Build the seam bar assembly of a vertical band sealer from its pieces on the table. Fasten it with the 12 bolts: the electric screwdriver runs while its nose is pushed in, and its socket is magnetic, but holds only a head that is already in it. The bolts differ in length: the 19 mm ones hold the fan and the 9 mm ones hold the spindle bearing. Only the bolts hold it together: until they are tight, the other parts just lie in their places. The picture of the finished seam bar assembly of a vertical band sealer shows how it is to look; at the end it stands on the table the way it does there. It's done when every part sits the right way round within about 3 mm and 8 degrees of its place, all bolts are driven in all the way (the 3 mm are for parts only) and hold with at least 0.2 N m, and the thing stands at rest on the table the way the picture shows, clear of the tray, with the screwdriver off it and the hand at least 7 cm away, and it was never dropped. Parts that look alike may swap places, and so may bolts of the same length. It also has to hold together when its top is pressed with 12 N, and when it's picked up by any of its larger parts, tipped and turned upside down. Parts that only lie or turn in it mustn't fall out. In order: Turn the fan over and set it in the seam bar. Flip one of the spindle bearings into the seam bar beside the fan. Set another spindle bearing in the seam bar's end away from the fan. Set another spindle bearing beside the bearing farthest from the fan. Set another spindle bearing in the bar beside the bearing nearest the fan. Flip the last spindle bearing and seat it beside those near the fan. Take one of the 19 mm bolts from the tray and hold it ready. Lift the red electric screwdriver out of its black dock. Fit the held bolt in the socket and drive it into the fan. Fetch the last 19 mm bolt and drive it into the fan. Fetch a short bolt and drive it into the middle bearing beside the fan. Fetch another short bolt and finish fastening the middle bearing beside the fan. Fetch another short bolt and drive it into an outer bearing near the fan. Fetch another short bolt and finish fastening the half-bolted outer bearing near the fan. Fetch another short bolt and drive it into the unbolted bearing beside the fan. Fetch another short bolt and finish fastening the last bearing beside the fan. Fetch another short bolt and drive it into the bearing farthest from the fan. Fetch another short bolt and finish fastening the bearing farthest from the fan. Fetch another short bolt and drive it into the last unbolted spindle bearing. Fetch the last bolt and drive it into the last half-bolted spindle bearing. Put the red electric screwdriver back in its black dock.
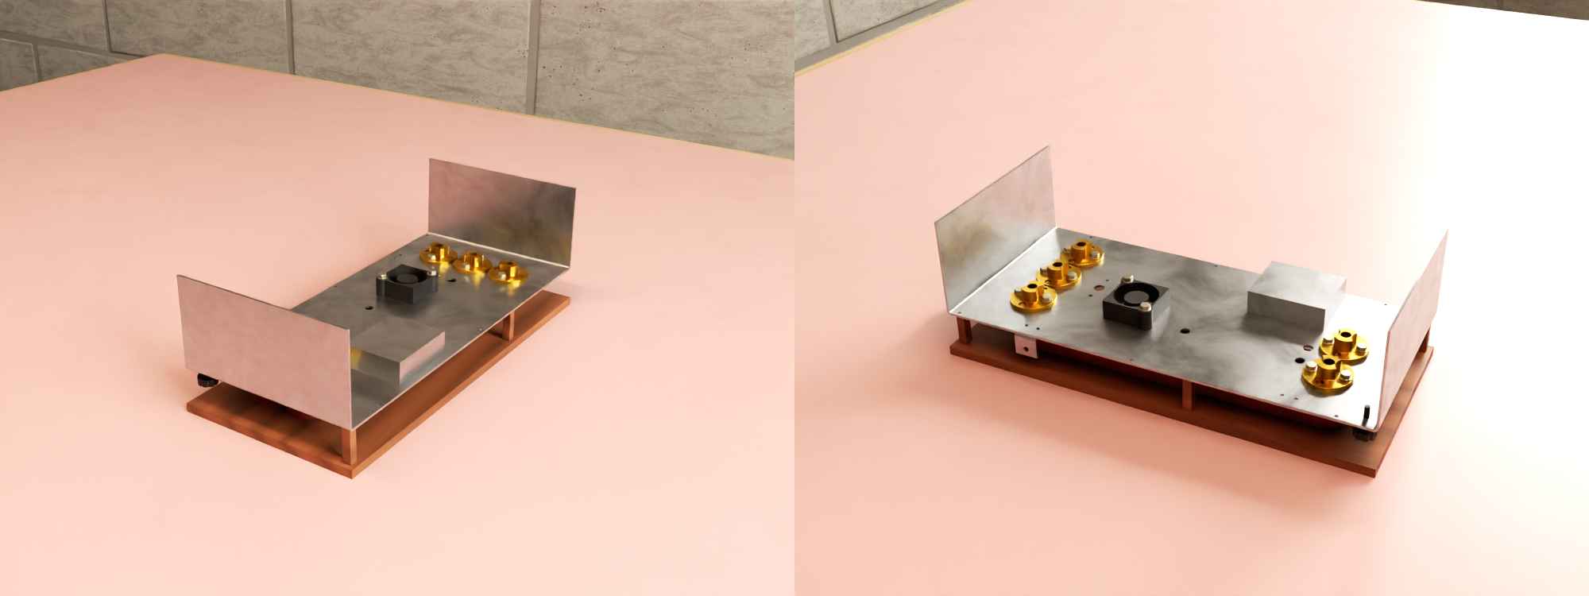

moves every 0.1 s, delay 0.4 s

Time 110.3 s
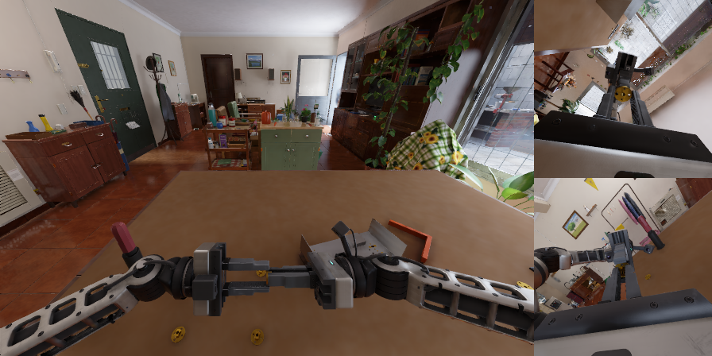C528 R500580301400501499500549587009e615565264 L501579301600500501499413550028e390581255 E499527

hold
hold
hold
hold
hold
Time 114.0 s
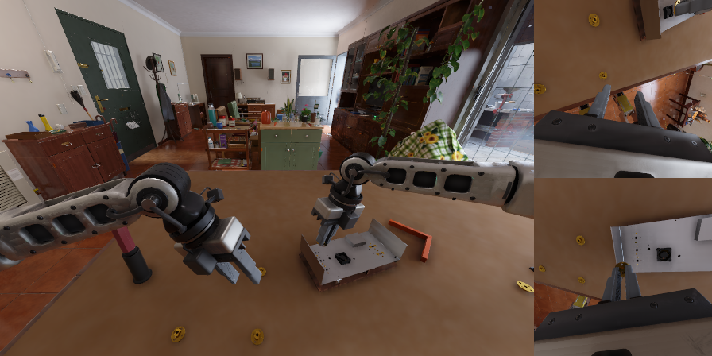C528 R538595336485599500592514536009e600530288 L490581300542591499585460465043e398549286 E499527

R499512499 L499499500500505506500
L500500500
hold
hold
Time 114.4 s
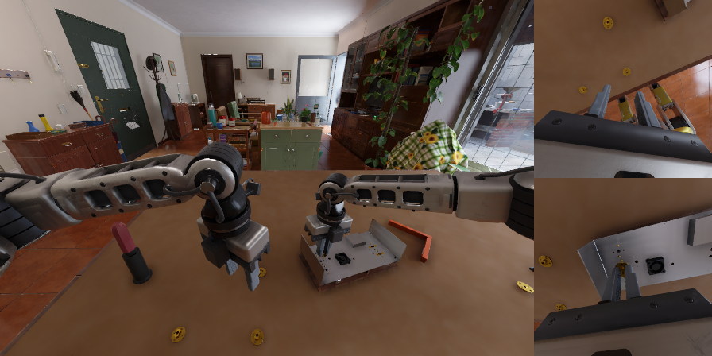C528 R540612339501600499596499528009e591535294 L488580300506600500580496440043e414538296 E499527

hold
hold
hold
hold
hold
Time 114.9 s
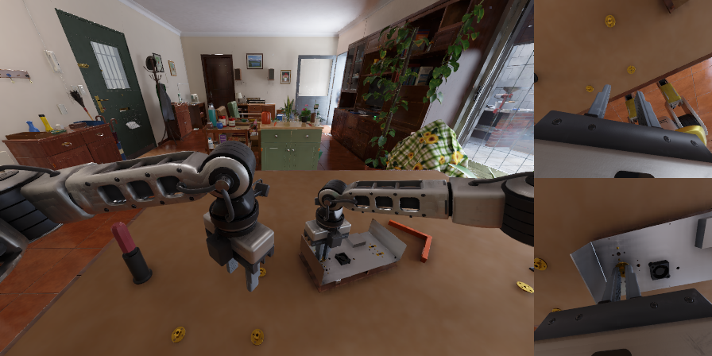C528 R540615339500600500596500529009e591537294 L488580300501600500577500436043e417537297 E499527

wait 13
R500501499
R500502498500501500500
R500503498
R500503498
R500503499
R500503500
R500503500
R500503500
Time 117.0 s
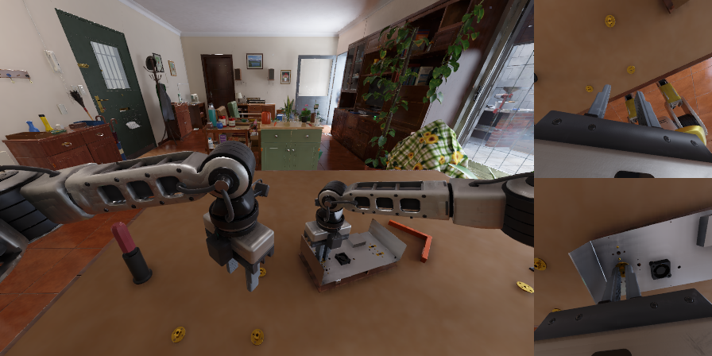C528 R540615339500600500596500528009e591537294 L488580300501600500577500436043e417537297 E499527

R500503500
R500502500
R500502500
R500502500500500500515
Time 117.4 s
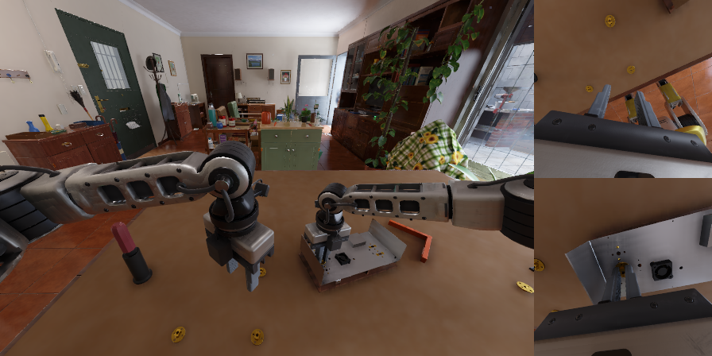C528 R540617338500600499596500528009e591538294 L488580300501600500577500436043e417537297 E499527

R500502500500500500511
hold
hold
hold
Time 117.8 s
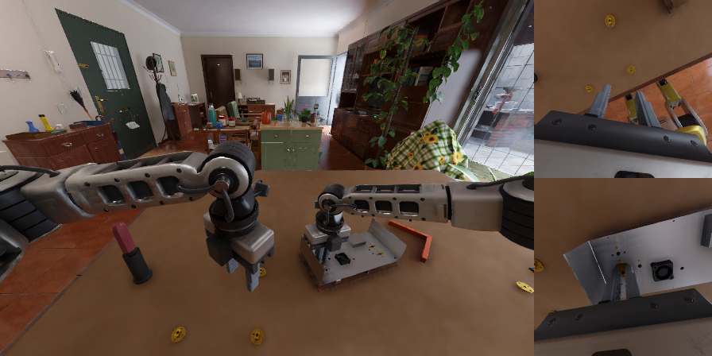C528 R540617338500600500596500528009e591538294 L488580300501600500577500436043e417537297 E499527

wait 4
Re505521496
Le501499500
Re502508498
hold
hold
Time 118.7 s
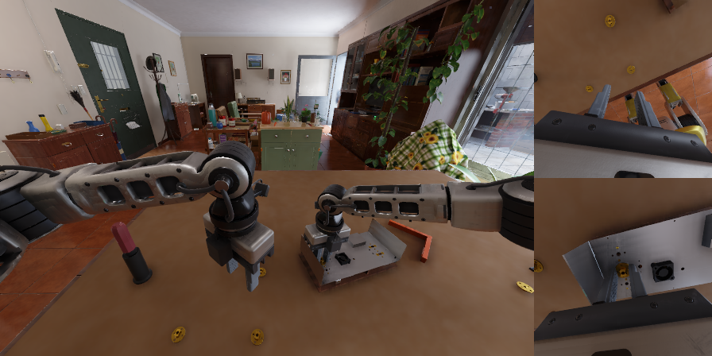C528 R540618338500600500596500528020e591538294 L488580300501600500577500436043e417537297 E499527

hold
hold
hold
hold
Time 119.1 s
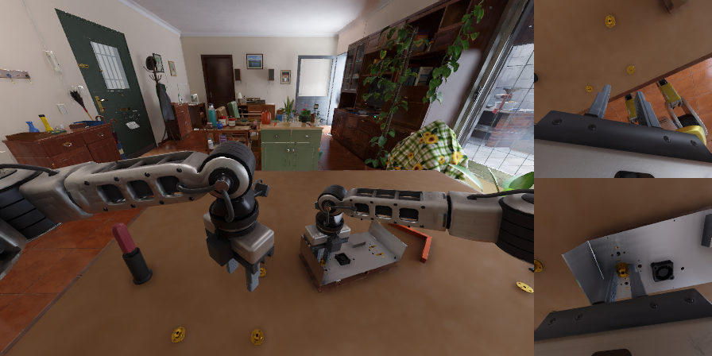C528 R540618338500600500596500528020e593543293 L488580300501600500577500436043e417537297 E499527

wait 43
R500500500 L499499500
R500498500 L494497498
R501495501 L488495496
R501489500 L479493492
R501484499 L470492489
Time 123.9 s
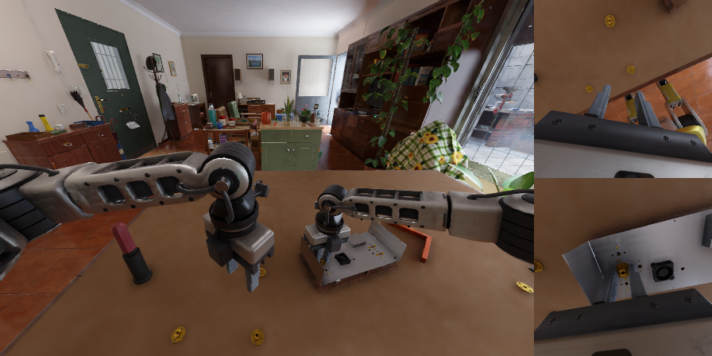C528 R540618338500600500596500528020e593543293 L488580300501600500577500436043e417537297 E499527

R499476499500499500500 L460490487
R496470499500496500505 L456490486
R493466495500490500500 L459490487
R491467491500482500500 L466491489
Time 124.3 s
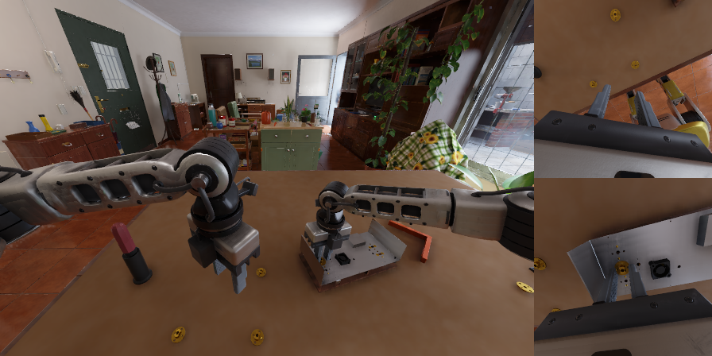C528 R540615338500600500596500528020e593542293 L481578298501600500577500436043e412536295 E499527

R485472486500473500500 L477493492
R479479481499466499500 L486496494
R474485477499460499500 L493499497
R473490475500458500500
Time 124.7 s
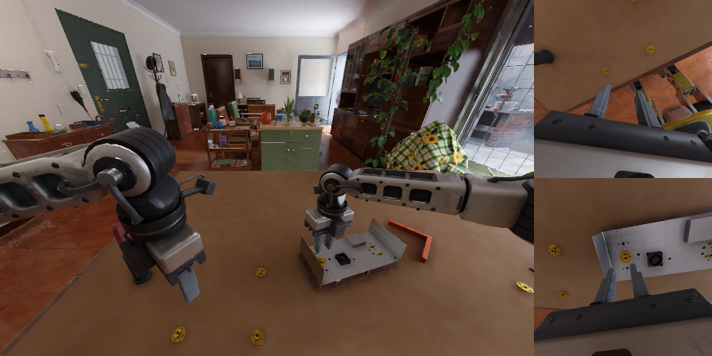C528 R538601337500600500593500538025e594537292 L464573292501600501577500436043e395535284 E499527

R472496475500458500500
R472500475499457500500e486497507
R472500474499457500500
R472499473500457500500
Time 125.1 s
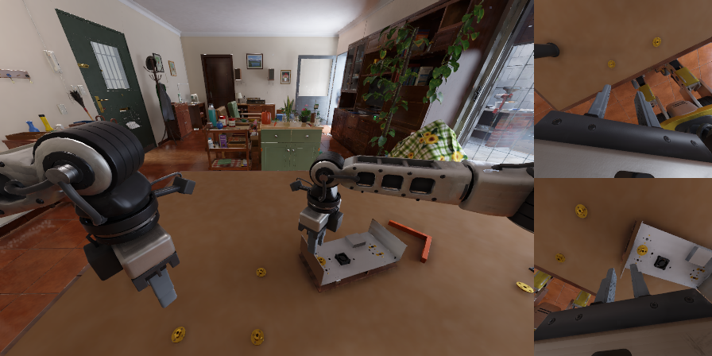C528 R529593328501600500560500580025e592533293 L458572290501600501577500436043e389535278 E499527

R471499472500457500500
R471501472500458500500
R473505474499458500500
R474509476499458500500
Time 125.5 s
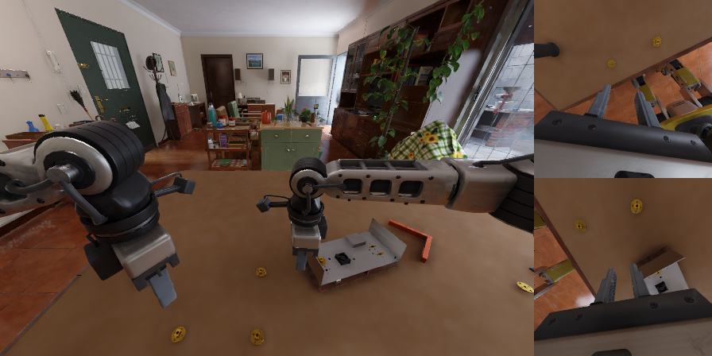C528 R517592317501600500500500600025e586531296 L458572290501600500577500436043e389535278 E499527

R475513478500459500500
R478519480500463501500
R483528483499470501500
R488535487500478500500
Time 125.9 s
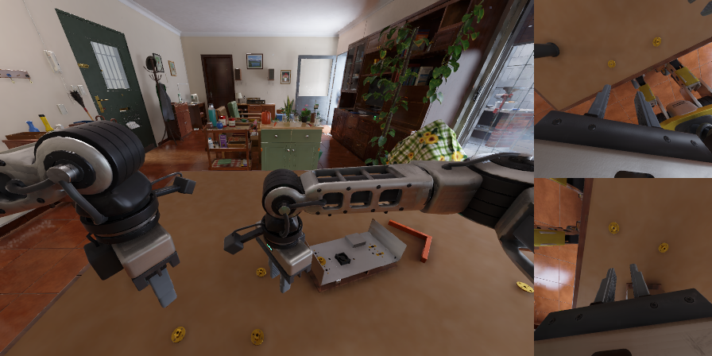C528 R505593305501600500440501580025e577532300 L458572290501600500577500436043e389535278 E499527

R492537493500488500500e488516502
R496535497500495500500 Le500500500
R498525500e497513500
R499515500
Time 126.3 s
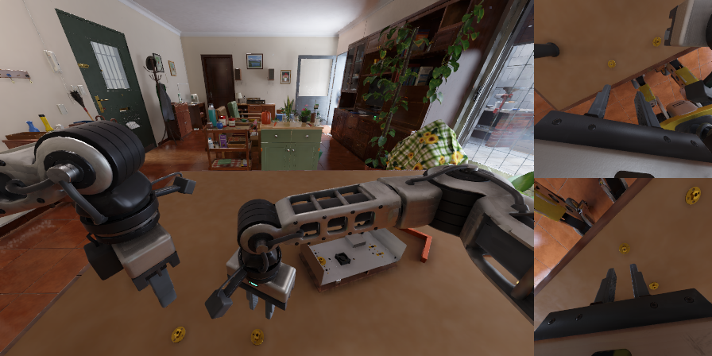C528 R496603297501600500409501541025e568538302 L458572290501600500577500436043e389535278 E499527

R500509500
hold
hold
hold
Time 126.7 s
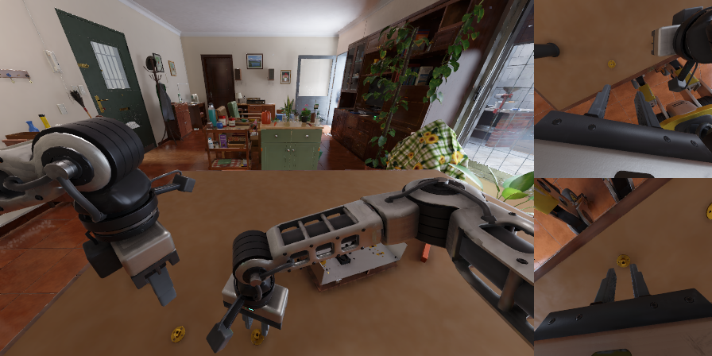C528 R495616296501600500406501533025e564543303 L458571290501600500577500436043e389534278 E499527

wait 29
R500501500
R500504500
R500508500
R499511500
R499512500499500500500
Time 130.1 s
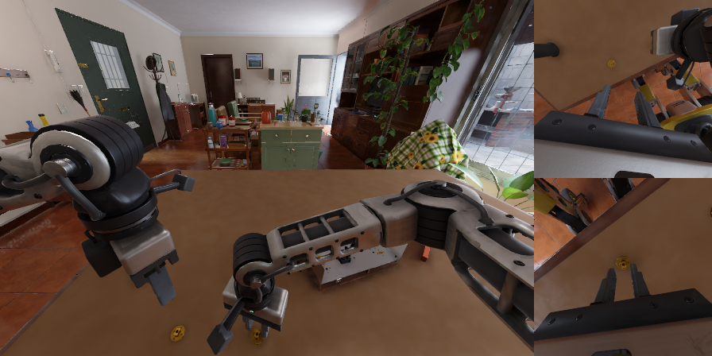C528 R495619300501600500406501535025e565547306 L459574295501600500576500435043e390537284 E499527

R499512500
R500510500
R500507500
R500504500
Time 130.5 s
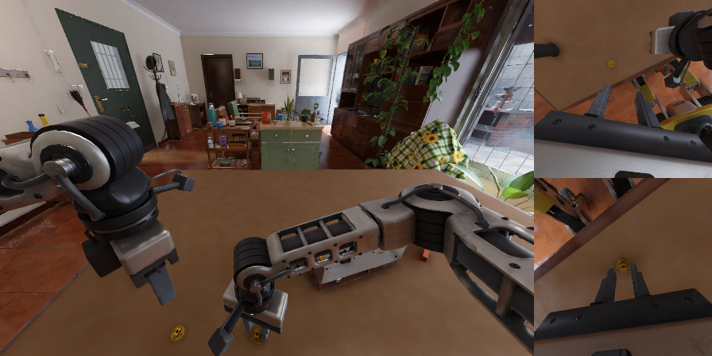C528 R495622300501600500406501535025e564549306 L459574295501600500576500435043e390537284 E499527

hold
R500500500500500500474
hold
hold
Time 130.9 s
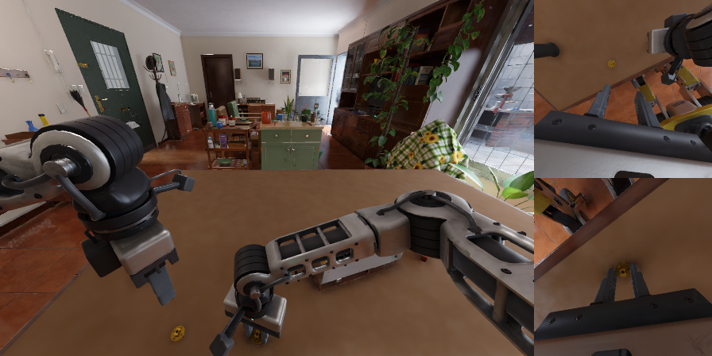C528 R495627300501600499406501535025e563552306 L459574295501600500576500435043e390537284 E499527

hold
hold
hold
hold
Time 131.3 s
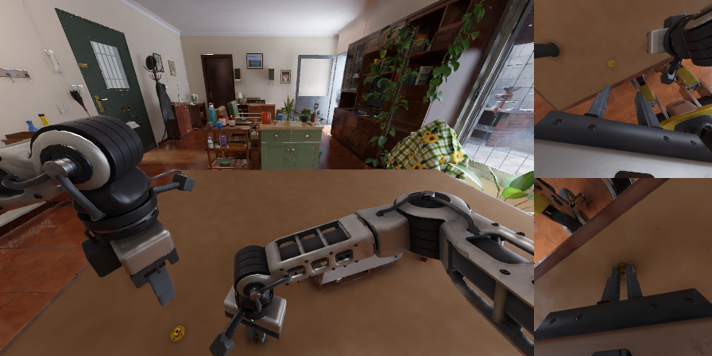C528 R495627300501600499406501535009e563552306 L459574295501600500576500435043e390537284 E499527

hold
hold
Re503507498
hold
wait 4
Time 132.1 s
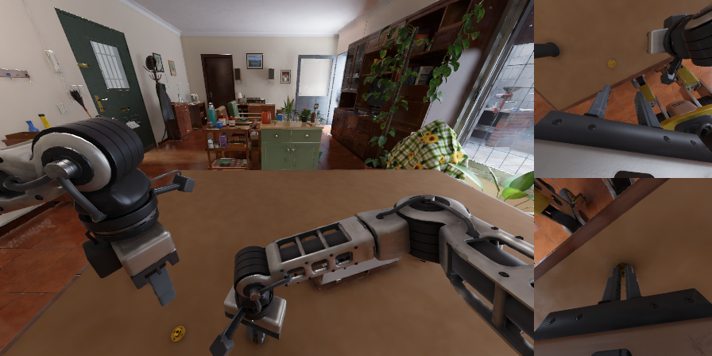C528 R494624296501600499406501534009e563550302 L458571290501600500577500436043e389534278 E499527

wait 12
R500499500
R500497500
R501492500
R501488500
R501480500
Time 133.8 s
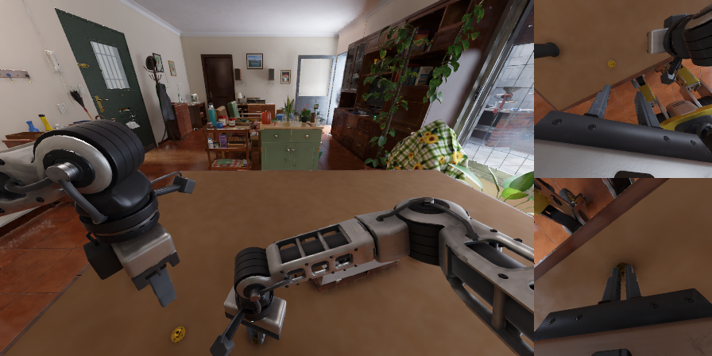C528 R494625296501600499406501534009e563551302 L458571290501600500577500436043e389535278 E499527

R501472500
R503465502500503500500
R507460504500507500500
R515460510500513500500
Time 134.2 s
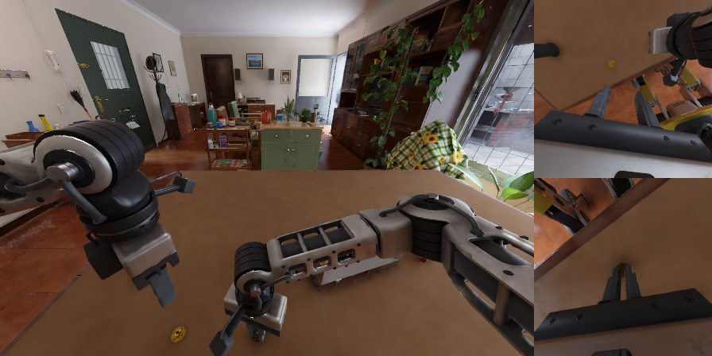C528 R494621296501600499406501534009e564550302 L458571290501600500577500436043e389535278 E499527

R524465515500520500500
R533473521500526500500
R539481524500531500500
R543489526500533500500
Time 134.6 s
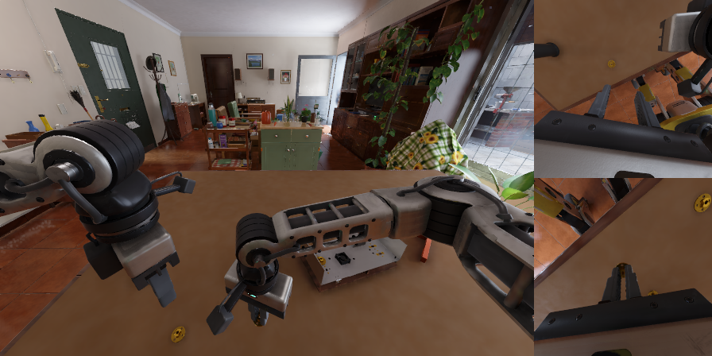C528 R497605297500600499408500540009e567542302 L458571290501600500577500436043e389535278 E499527

R545497527500534500500
R544501528500534500500
R541502527500534500500
R540503527500534499500e523498485
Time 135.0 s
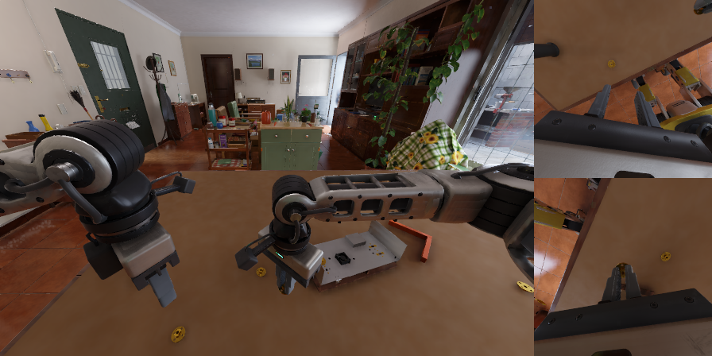C528 R511594307500600500432500574009e581536299 L458571290501600500577500436043e389535278 E499527

R542503526500534499500
R543501526500534500500
R544500526500534500500
R544500526500533500500
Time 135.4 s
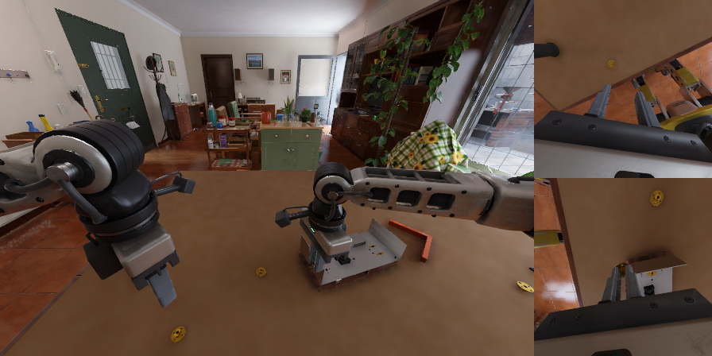C528 R530594318499600500478500597009e596536292 L458571290501600500577500436043e389535278 E499527

R543499526500533500500
R543499526500534500500
R543500527500534500500
R543503527500533500500
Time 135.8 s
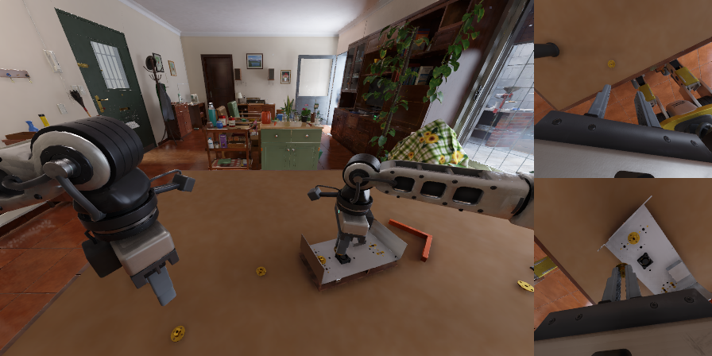C528 R549594330499600499529501596009e604535285 L458571290501600500577500436043e389534278 E499527

R543507526500533500500e500500500
R539515523500530499500
R532524520500525499500
R522532515501517500500
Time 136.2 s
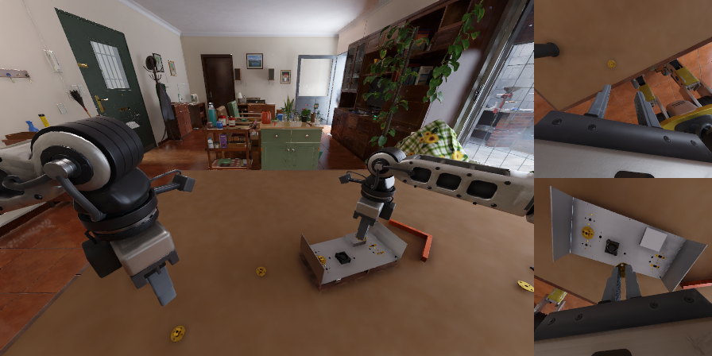C528 R567594341498600499572502569009e608536282 L458571290501600500577500436043e389534278 E499527

R513533510501510500500
R507528504500505499500
R503520501
R501512500
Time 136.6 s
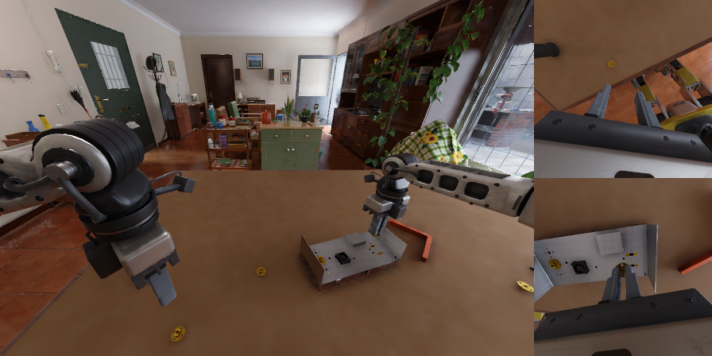C528 R583602351498600499594502534009e607538283 L458571290501600500577500436043e389535278 E499527

hold
hold
hold
hold
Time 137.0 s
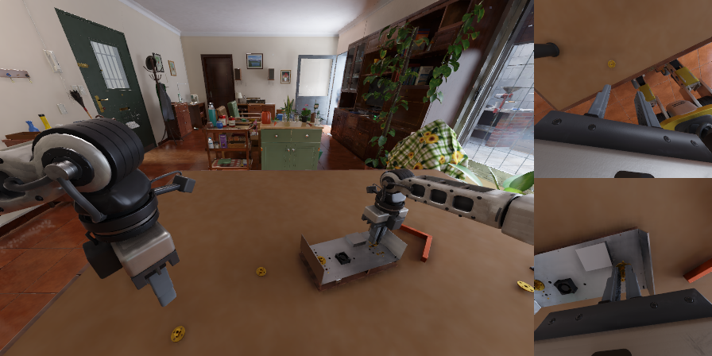C528 R586613352499600499596501528009e605544284 L458571290501600500577500436043e389534278 E499527

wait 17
R500502500
R500503500
R500504500
R501504500
R500504500
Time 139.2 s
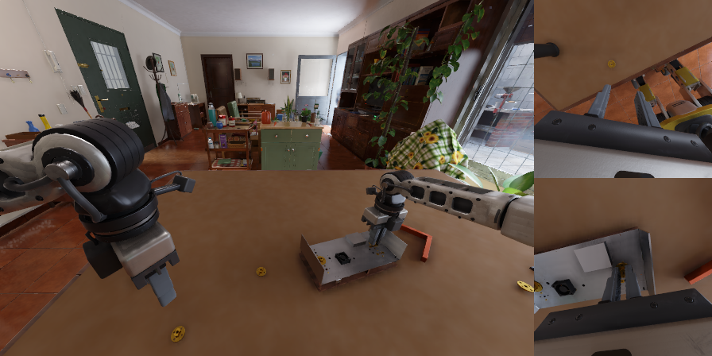C528 R586614352499600499596501528009e605544284 L458571290501600500577500436043e389534278 E499527

R500503500
R500502500
R500502500
R500503500
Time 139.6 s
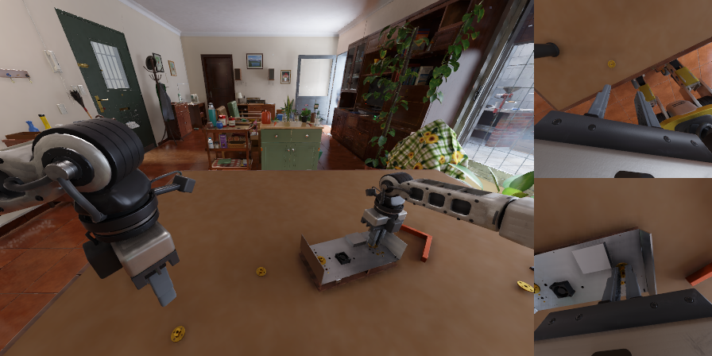C528 R586615352499600499596501528009e604545284 L458571290501600500577500436043e389534278 E499527

hold
hold
R500502500500500500514
R500502500500500500510
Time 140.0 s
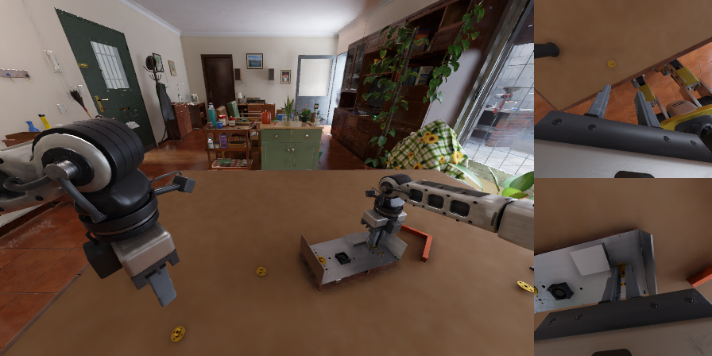C528 R586616352499600499596501528009e604545285 L458571290501600500577500436043e389534278 E499527

hold
hold
hold
hold
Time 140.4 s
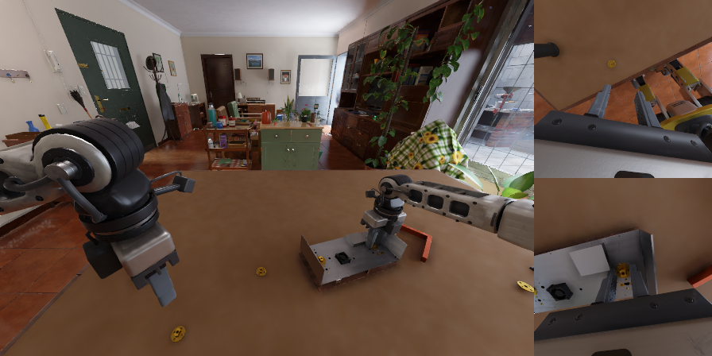C528 R586617353499600499596501528023e604545285 L458571290501600500577500436043e389535278 E499527

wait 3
Re501512497
hold
hold
R500501500
hold
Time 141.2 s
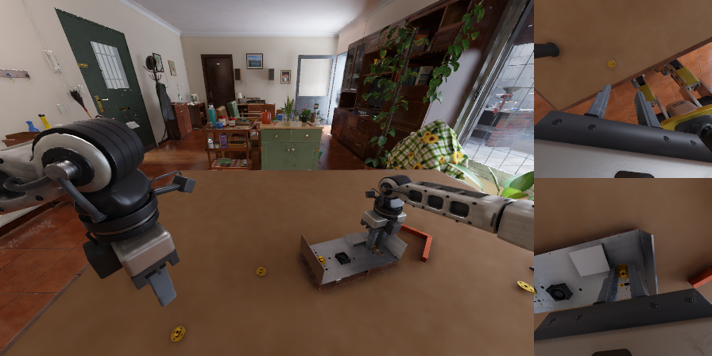C528 R586617353499600500596501528019e604545285 L458571290501600500577500436043e389534278 E499527

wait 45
R500499500
R500497500
R500492501
R499486501
R498479500501499501500
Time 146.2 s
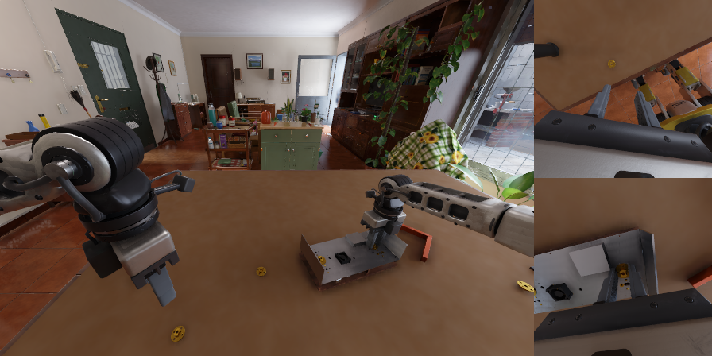C528 R586617352499600500596501528019e604548284 L458571290501600500577500436043e389534278 E499527

R495473499500496500500
R488470497500490500506
R478470496500482500500
R468476494500475500500
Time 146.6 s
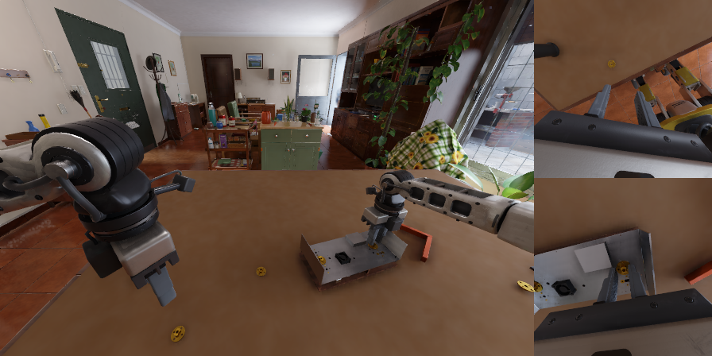C528 R586612352499600500596501528019e605547284 L458571290501600500577500436043e389534278 E499527

R457484492500468500500
R451491491500463500500
R449495491500461500500
R449497491500461500500
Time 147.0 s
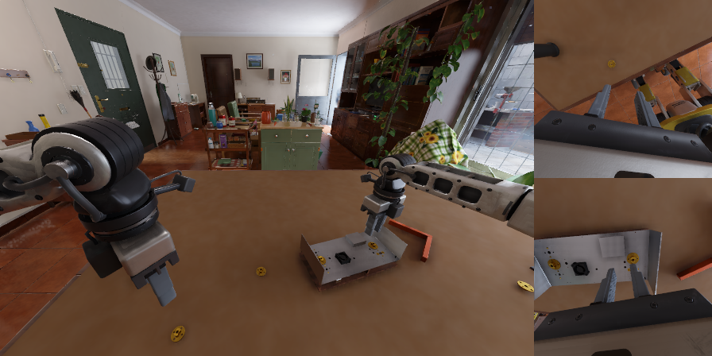C528 R579600351499600500589501546025e606542283 L458571290501600500577500436043e389534278 E499527

R450499489500462500500
R450499489500462500500
R449500490500462500500
R449500490500462500500
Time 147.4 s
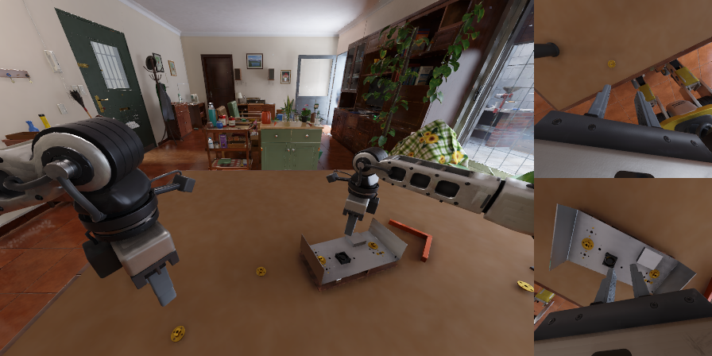C528 R558596347499600500551501586025e601541288 L458571290501600500577500436043e389534278 E499527

R450501490500461500500
R451501491500461500500e468497514
R452501491500462500500
R453503491500462500500
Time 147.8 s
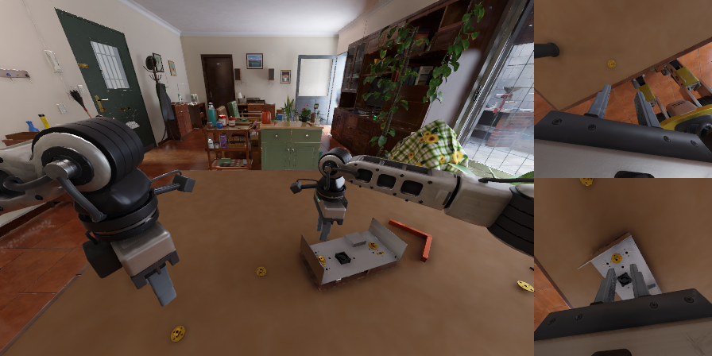C528 R536596343500600500496500600025e592541294 L458571290501600500577500436043e389534278 E499527

R453509491500462500500
R457517492500466500500
R465525494500472500500
R476531496500480501500
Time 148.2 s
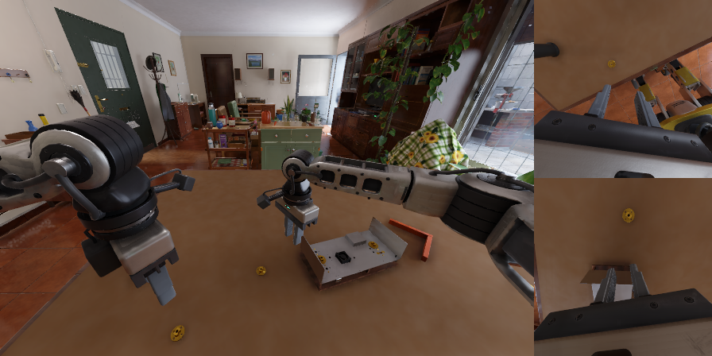C528 R516599343500600499442501582025e578543303 L459573295501600500576500435043e390537284 E499527

R485535497500488501500
R492532498500495500500
R497523499
R500512499
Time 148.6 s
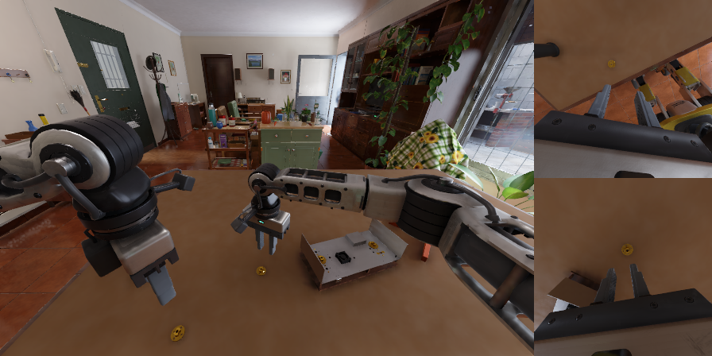C528 R499607340501600499411501546025e563546307 L459573295501600500576500435043e390537284 E499527

R501504500
R501501500
hold
hold
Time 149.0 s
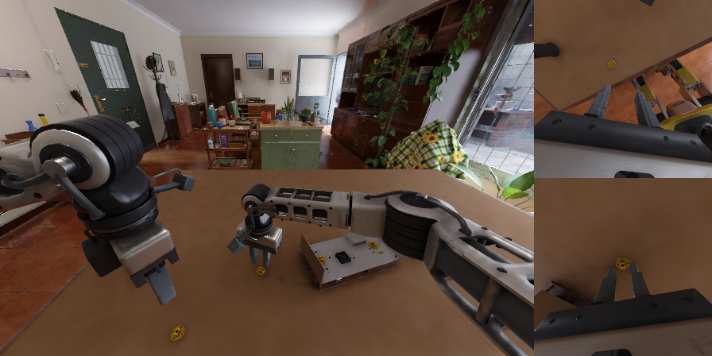C528 R496619339501600499408501539025e559553306 L459573295501600500576500435043e390537284 E499527

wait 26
R500501500
R500503500
R500506500500499500500
R500509501
R500511501
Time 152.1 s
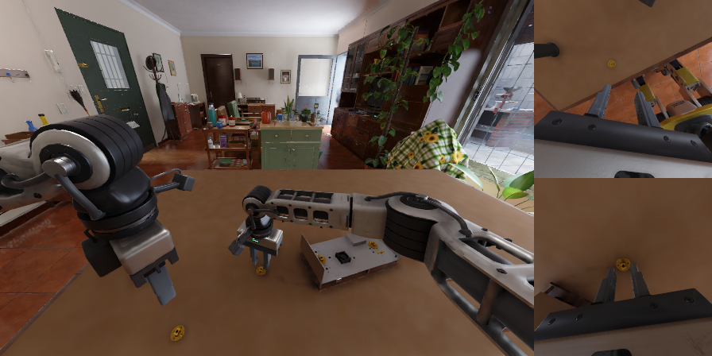C528 R496620339501600499408501540025e559553306 L459573295501600500576500435043e390537284 E499527

R500512501
R500510500
R500507500
R500504500501500501500
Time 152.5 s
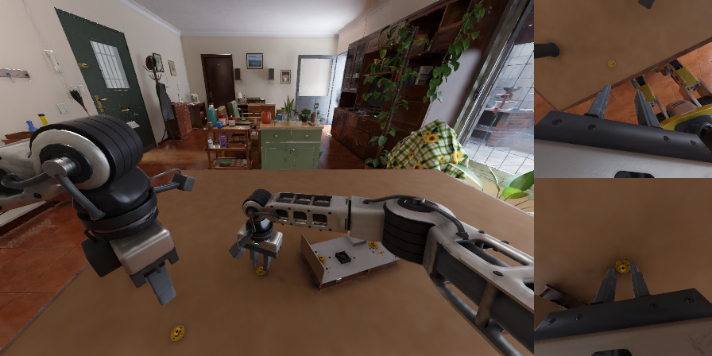C528 R496623339500600499408501539025e558555306 L459573295501600500576500435043e390537284 E499527

R500502500
R501501500500500500474
hold
hold
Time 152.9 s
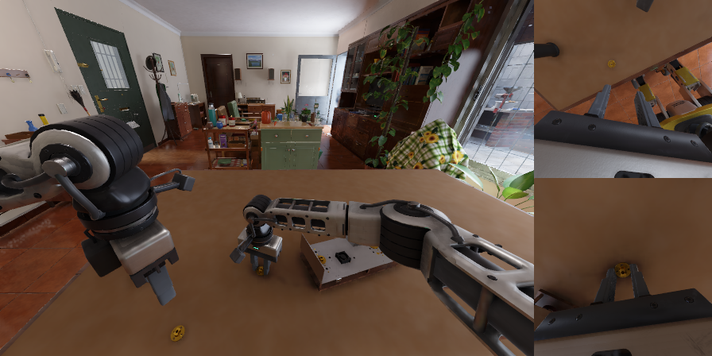C528 R496626339500600499408501539025e558557306 L459573295501600500576500435043e390537284 E499527

hold
hold
hold
hold
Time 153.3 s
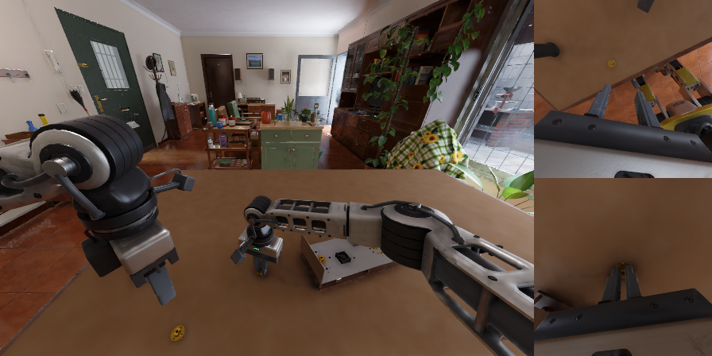C528 R496627339500600499408500539009e558557305 L459573295501600500576500435043e390537284 E499527

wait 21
R500498500
R500495500
R500490501
R500484500
R500474499
R501466499500501500500
R506459500500506500500
